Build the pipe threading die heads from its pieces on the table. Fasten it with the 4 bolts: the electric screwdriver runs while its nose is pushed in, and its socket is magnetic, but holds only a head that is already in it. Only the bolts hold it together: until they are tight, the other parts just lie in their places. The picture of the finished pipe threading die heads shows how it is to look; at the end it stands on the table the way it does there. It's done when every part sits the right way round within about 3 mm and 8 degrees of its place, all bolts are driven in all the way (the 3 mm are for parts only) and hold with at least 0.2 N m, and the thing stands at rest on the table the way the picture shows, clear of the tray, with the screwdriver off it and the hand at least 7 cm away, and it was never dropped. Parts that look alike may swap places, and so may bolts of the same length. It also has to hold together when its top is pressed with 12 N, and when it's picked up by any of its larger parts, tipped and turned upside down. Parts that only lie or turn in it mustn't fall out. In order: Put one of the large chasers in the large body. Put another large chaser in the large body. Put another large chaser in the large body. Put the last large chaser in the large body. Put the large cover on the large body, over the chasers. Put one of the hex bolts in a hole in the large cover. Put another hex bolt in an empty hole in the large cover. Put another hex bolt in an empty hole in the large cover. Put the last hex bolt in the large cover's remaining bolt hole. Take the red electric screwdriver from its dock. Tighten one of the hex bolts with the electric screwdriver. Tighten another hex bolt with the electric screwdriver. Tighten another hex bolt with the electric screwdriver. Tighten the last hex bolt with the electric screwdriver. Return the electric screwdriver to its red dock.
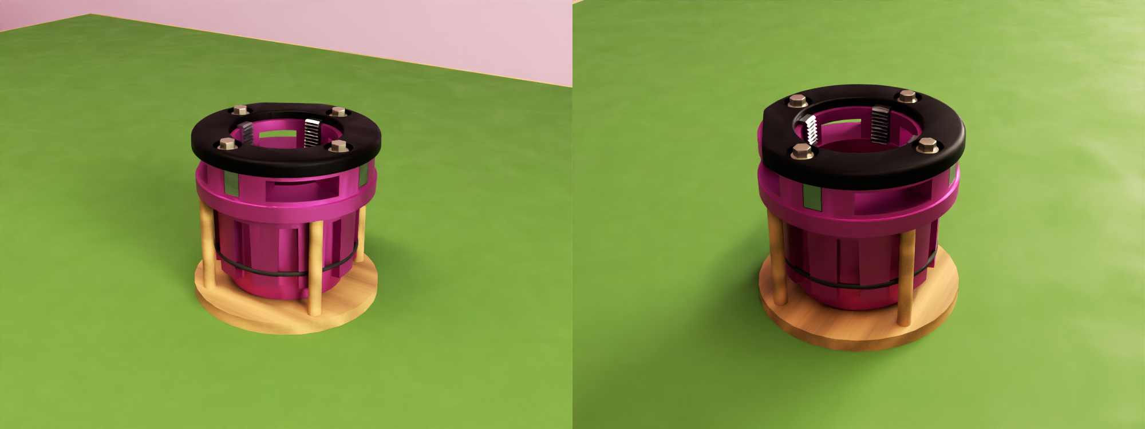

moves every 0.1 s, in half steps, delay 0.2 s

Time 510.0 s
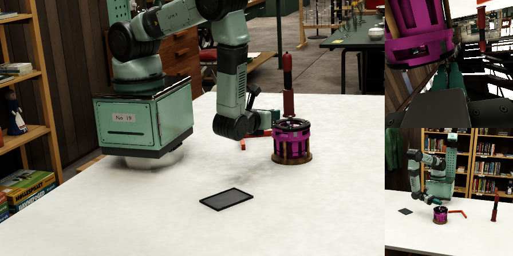C517 R552620655561514578421501561008e516530605

hold
R500500500
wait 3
R500502500
hold
R503504501
R503506501
R500506500
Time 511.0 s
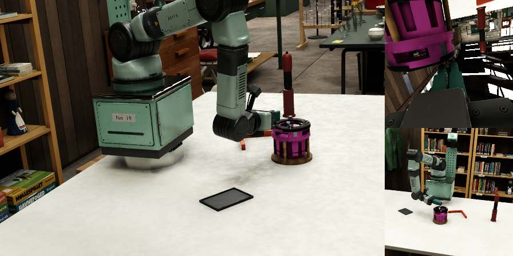C517 R552620655561514578421501561008e516530605

R500504500
R500504500
hold
hold
hold
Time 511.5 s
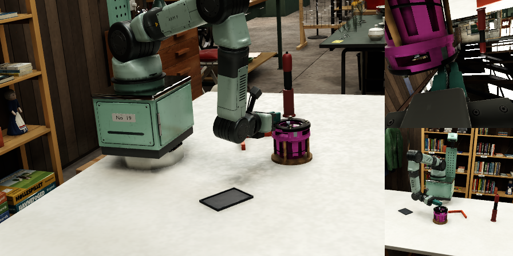C517 R552622655561514578421501561008e516531605

hold
hold
hold
hold
hold
R500500500500500500515
R500500500500500500511
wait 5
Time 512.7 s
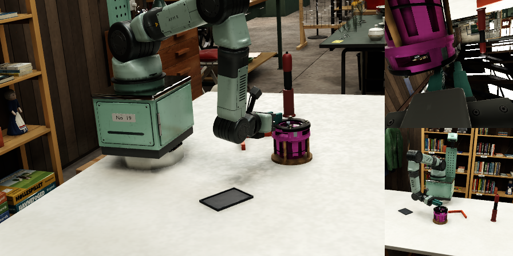C517 R552622655561514578421501561019e516532605

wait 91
R500498500
R500494500e505494506
R501486502498498501500
R501476508496494502540
R504466518493488503540
R505456531490480507540
R510450546484470509534
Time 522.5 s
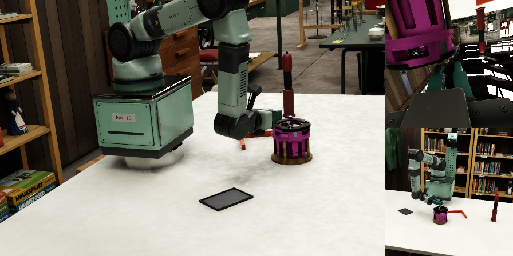C517 R552619655559516579420501560019e517528607

R514444562481462511500
R518446571476458511500
R518450575475456509500
R519452572475456507500
R521454567475456507500
